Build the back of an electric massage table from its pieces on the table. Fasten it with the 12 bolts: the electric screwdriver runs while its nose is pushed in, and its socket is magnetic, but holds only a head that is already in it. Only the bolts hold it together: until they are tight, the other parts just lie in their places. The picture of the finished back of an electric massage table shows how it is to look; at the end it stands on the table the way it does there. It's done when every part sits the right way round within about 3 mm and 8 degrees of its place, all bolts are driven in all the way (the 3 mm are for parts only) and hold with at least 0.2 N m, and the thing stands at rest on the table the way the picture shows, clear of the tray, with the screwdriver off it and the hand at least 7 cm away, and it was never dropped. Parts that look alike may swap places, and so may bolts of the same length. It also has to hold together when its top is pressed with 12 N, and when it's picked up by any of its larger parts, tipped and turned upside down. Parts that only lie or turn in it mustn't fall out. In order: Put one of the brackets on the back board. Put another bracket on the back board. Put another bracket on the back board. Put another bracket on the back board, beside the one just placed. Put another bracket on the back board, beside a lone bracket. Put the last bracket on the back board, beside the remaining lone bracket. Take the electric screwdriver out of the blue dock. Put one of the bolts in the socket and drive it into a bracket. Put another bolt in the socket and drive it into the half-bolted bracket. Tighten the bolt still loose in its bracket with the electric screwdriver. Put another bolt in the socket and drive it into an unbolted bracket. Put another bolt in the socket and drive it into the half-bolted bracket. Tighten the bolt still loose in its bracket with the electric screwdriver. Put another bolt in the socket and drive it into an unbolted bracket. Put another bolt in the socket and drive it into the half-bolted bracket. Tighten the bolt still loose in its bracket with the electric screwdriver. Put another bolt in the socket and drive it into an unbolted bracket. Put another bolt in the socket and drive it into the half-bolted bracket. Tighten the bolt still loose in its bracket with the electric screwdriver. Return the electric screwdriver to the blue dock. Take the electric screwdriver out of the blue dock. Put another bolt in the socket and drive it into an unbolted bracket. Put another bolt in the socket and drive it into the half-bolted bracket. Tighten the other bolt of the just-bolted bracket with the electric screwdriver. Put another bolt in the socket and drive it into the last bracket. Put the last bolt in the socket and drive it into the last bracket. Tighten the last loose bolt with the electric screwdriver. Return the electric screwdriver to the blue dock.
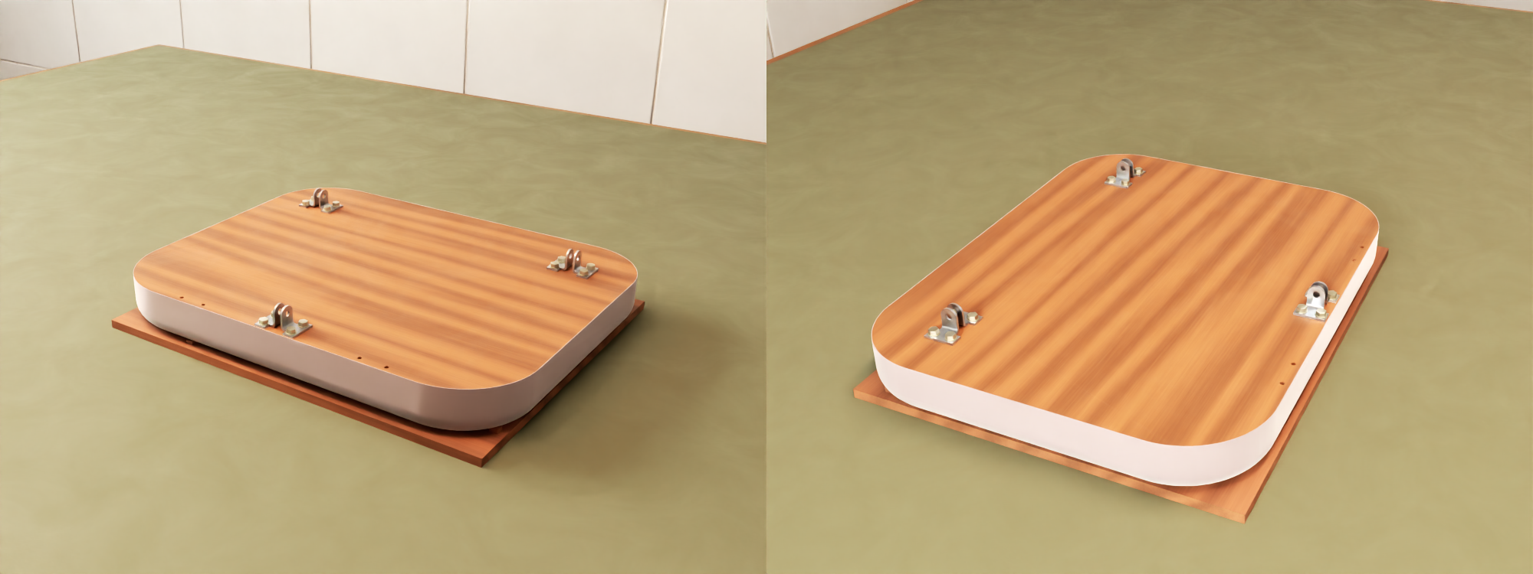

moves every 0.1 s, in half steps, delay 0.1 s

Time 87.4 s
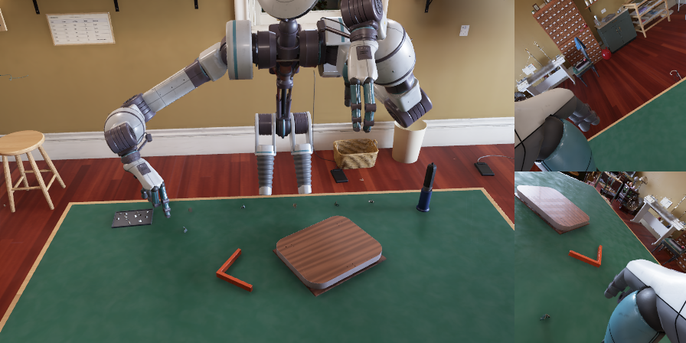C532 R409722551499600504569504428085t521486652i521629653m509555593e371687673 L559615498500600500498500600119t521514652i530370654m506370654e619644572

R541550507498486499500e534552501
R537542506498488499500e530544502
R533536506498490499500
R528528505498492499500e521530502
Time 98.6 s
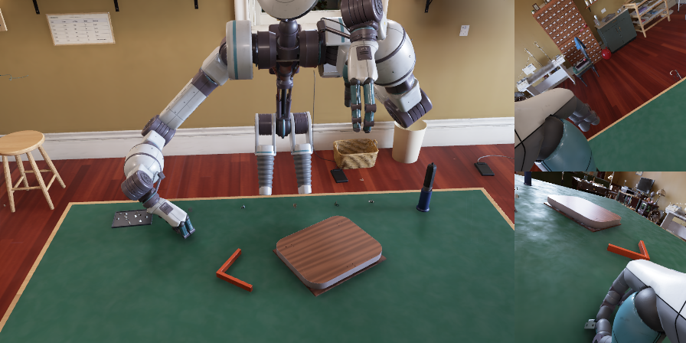C532 R427759557517597517578497437000t524550633i528566635m509555586e389712672 L559615498500600500498500600119t521514652i530370654m506370654e619644572

R500498500498500501500
R500498500497500503500
R501496502491500507500
R503494503485500512500
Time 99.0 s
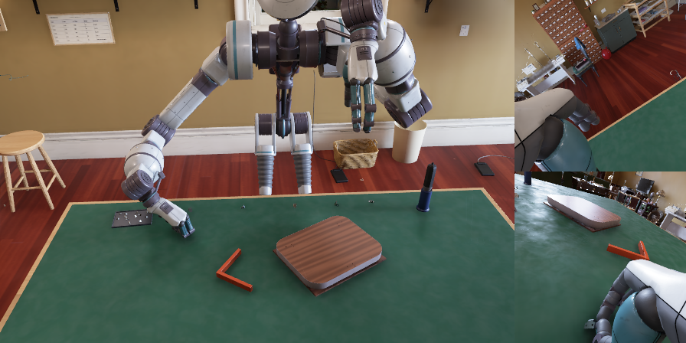C532 R427759556516597516578497437000t524550633i528566635m509555586e389712672 L559615498500600500498500600119t521514652i530370654m506370654e619644572

R504492505478502518500
R504490505472502520500
R504490505471500522500
R503490503471500522500
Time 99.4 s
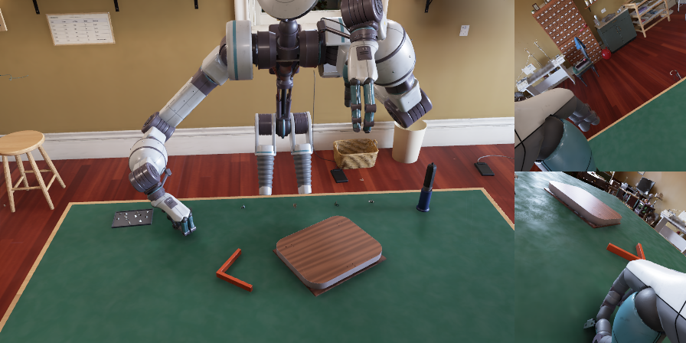C532 R427758557504600499578497437000t524550633i528566635m509555586e388711682 L559615498500600500498500600119t521514652i530370654m506370654e619644572

R503492503471500522500
R504494505471502522500
R505496505471502522500
R505496505471500522500
